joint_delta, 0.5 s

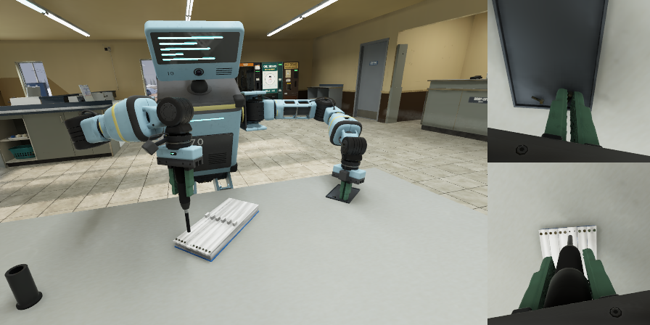R joints 121 23 -80 86 -94 101 98, 566 -107 203, 7 -5 -100, -58 -81 0, 34. L joints 121 82 -112 97 -86 67 127, 435 509 17, 2 -11 -99, 91 41 -3, 6. Torso joints 369. Base. Camera 1173 -84 474, -92 23 -32, 25 97 -4

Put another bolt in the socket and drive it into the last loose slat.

R501500501500501501500466 L499509502499501501491515
